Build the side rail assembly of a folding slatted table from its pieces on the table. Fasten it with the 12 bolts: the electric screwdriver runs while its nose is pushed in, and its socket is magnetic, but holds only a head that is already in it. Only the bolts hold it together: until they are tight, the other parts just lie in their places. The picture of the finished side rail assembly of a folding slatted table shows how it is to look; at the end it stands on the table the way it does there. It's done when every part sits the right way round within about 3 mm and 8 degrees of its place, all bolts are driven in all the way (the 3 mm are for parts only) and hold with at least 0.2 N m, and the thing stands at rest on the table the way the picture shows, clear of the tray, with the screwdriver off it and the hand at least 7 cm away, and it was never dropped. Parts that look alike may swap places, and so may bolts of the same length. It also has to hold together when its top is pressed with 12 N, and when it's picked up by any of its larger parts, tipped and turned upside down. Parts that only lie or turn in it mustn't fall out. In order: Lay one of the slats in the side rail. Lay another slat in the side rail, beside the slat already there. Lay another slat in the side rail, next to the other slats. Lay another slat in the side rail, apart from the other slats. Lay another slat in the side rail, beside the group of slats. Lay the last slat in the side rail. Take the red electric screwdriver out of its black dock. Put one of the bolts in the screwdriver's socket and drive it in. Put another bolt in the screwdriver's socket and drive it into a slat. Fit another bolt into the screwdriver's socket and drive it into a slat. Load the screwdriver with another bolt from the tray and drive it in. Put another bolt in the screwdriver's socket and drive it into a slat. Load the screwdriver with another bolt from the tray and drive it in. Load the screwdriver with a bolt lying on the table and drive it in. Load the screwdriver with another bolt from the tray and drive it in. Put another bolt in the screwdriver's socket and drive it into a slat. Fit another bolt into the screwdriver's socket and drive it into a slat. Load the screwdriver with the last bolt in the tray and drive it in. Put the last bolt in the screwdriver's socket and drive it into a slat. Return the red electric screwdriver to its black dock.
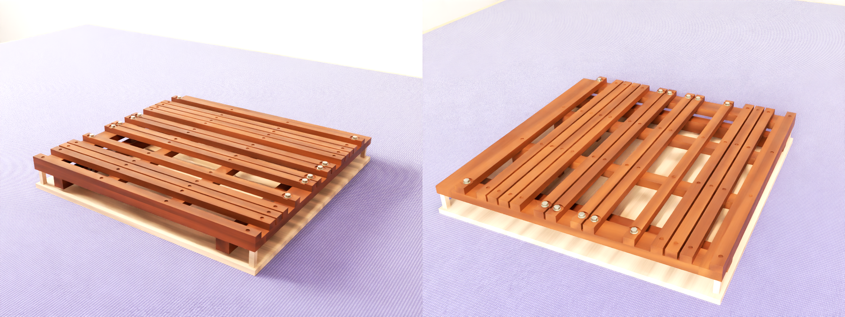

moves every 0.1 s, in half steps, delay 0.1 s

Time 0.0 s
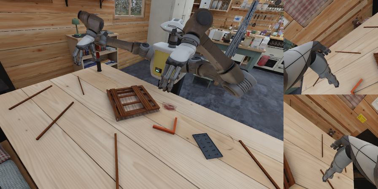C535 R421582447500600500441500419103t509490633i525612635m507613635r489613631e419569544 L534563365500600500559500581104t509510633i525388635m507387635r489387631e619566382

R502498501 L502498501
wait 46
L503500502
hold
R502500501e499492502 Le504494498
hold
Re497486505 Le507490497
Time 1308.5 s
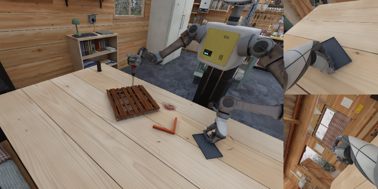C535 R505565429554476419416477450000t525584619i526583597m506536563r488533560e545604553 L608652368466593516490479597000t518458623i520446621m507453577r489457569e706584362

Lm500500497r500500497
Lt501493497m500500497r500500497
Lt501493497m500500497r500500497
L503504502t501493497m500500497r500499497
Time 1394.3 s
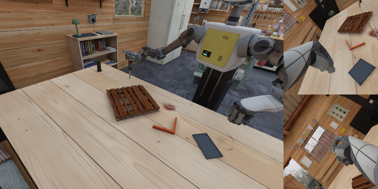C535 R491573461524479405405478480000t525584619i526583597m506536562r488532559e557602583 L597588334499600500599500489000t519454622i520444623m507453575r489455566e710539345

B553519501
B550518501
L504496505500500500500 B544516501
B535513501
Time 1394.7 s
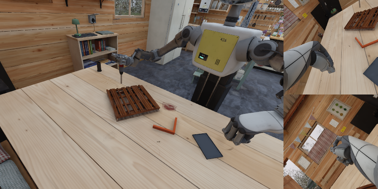C535 R476573439525479405405478480000t525584619i526583597m506536562r488532559e540602561 L582589313500600501599500490000t519454622i520444623m507453575r489455566e694539323

B523509500
L506494506
hold
hold
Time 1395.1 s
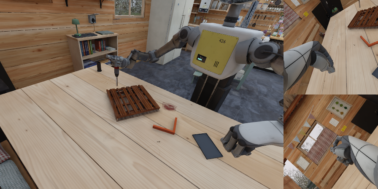C535 R473573434525479405405478480000t525584619i526583597m506536562r488532559e537602556 L579589307500600501599500490000t519454622i520444623m507453575r489455566e691538318

hold
hold
hold
hold
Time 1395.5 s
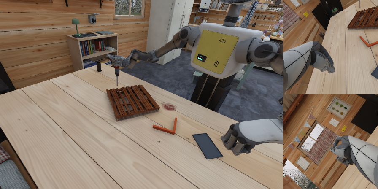C535 R473573434525479405405478480000t525584619i526583597m506536562r488532559e537602556 L579589308500600501599500489000t519454622i520444623m507453575r489455566e691539318

hold
hold
hold
hold
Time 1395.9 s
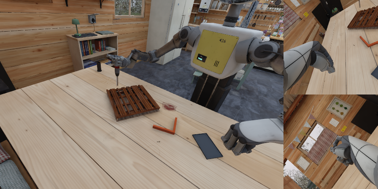C535 R473573435525479405405478480000t525584619i526583597m506536562r488532559e537602556 L579588308500600500599500490000t519454622i520444623m507453575r489455566e691539318

hold
hold
hold
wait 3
L500502504
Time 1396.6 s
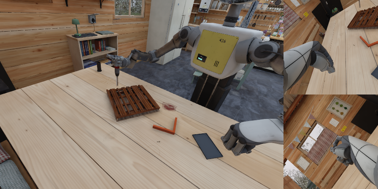C535 R473573434525479405405478480000t525584619i526583597m506536562r488532559e537602556 L579589308500600500599500490000t519454622i520444623m507453575r489455566e691539318

L491512515500502500500
L479526527501508498500
L467538536500520496500
L459544541501528491500
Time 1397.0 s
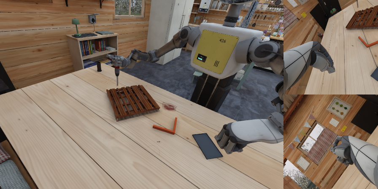C535 R473573435525479405405478480000t525584619i526583597m506536562r488532559e537602556 L575594313501600501598499483000t519454622i520444623m507453575r489455566e686546316

L458542543499534490500
L460538544501536491500
L460538544501538491500
L459538545502538489500r500500501
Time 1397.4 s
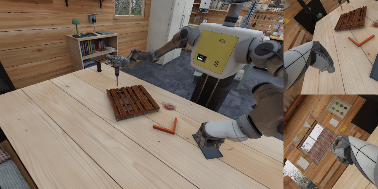C535 R473573434525479405405478480000t525584619i526583597m506536562r488532559e537602556 L567602320508600500592493461000t519454622i520444623m507453575r489455566e674554314

L459538545502536489500t499500500i500499500m500500502r500501502
L459538545501536491500t500502500i500498500r500501504
L459540545501536491500t499505500i499496500m499499504r500501504
L459540545500536488500m499500502r500500503
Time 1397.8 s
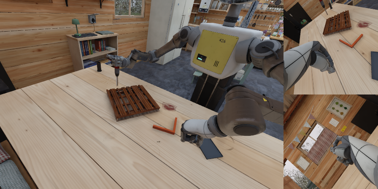C535 R473573435525479405405478480000t525584619i526583597m506536562r488532559e537602556 L556612331516599498575486435000t519457622i520441623m507453577r489457570e652564314

L460538544500538488500i499498501m500500502
L460538544501538491500m500500502r500500501
L461538546501536491500
L462538545501536491500
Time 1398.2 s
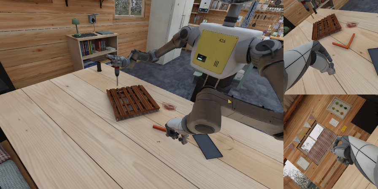C535 R473573435525479405405478480000t525584619i526583597m506536562r488532559e537602556 L548621340523597493553482417000t518459622i519439624m507453580r489457571e634569318

L462538545501536491500
L462538545501536491500
L463540543499536490500
L464544541499538490500
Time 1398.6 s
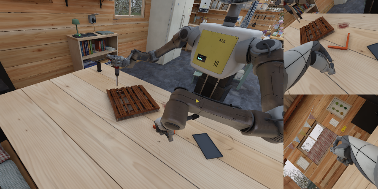C535 R473573435525479405405478480000t525584619i526583597m506536562r488532559e537602556 L540628348527595488530480407000t518459622i519439624m507453580r489457571e620572323

L465548539501538491500
L468550537501536491500
L475556530500528493500
L485556521499520495500
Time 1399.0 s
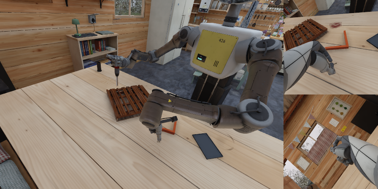C535 R473573435525479405405478480000t525584619i526583597m506536562r488532559e537602556 L533639356531593481503479402000t518459622i519439624m507453580r489457571e602575334

L494544510499510497500
L500526504499504502500
L502514501
L503508499
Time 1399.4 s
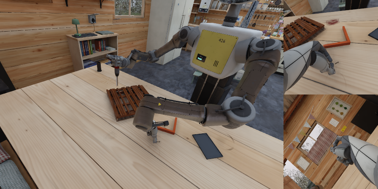C535 R473573435525479405405478480000t525584619i526583597m506536562r488532559e537602556 L531648358531593479496479402000t518459622i519439624m507453580r489457571e596578341

L503506499500500500500
L502504501
L502502501
hold
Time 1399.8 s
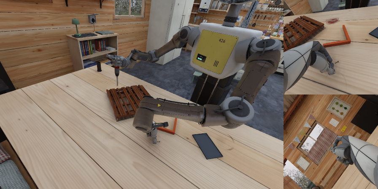C535 R473573435525479405405478480000t525584619i526583597m506536562r488532559e537602556 L530650358531593479496479402000t518459622i519439624m507453580r489457571e595579342

hold
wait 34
L505500499
L513502498500502500500
L520506498500504500500
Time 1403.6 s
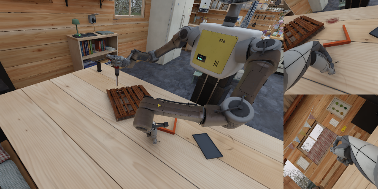C535 R473573435525479405405478480000t525584619i526583597m506536562r488532559e537602556 L531650358531593479495479402000t518459622i519439624m507453580r489457571e596579342

L522508499500504500500
L520508498
L513506498499502502500
L505508499
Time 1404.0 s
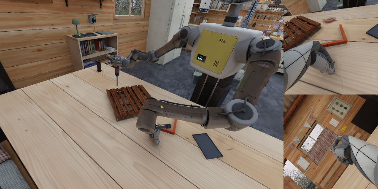C535 R473573435525479405405478480000t525584619i526583597m506536562r488532559e537602556 L534652357530593478493479403000t518459622i519439624m507453580r489457571e598580340

L503506499
L503506499
L503506499i500499500
L503506499
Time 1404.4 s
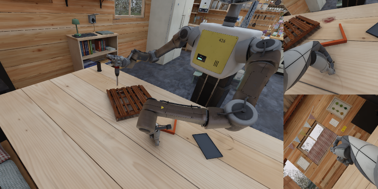C535 R473573435525479405405478480000t525584619i526583597m506536562r488532559e537602556 L535653358530593477493479403000t518459622i519441623m507453580r489457571e599581341

Li499498501
Li499497502
Lt501497500i500501502
Lt501496501i500502502
Lt501496500
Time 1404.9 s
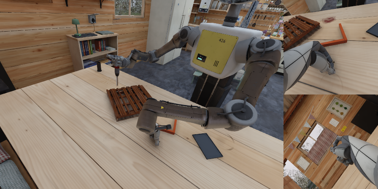C535 R473573435525479405405478480000t525584619i526583597m506536562r488532559e537602556 L534653358530593477493479403000t518457622i520442623m507453580r489457571e599581341

Lt500499500i499499501
Lt500496498i500503499m500500499r500500499
Lt501494498i501505498m500500496r500500497
Lr500500497
